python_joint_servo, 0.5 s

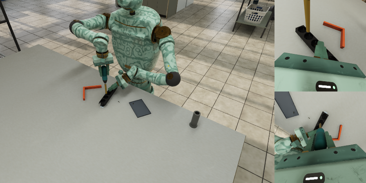R joints 109 2 -90 81 134 -111 60, 484 55 224, 1 1 -100, 82 -57 0, 32. L joints 68 41 -107 131 4 -72 -76, 426 38 57, 70 -51 -49, -59 -81 0, 0. Torso joints 257. Base. Camera 1184 724 866, -66 -41 -63, -54 84 3
right.servo_j([1.910, 0.034, -1.568, 1.413, 2.339, -1.944, 1.047])
right.gripper.move(0.032)
left.servo_j([1.183, 0.715, -1.862, 2.288, 0.061, -1.255, -1.319])
left.gripper.move(0.000)
torso.move(0.257)
base.move(0.000, 0.000, 0.000)

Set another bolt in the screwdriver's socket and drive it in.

right.servo_j([1.881, 0.041, -1.578, 1.409, 2.304, -1.932, 1.027])
right.gripper.move(0.022)
left.servo_j([1.170, 0.708, -1.867, 2.265, 0.045, -1.241, -1.312])
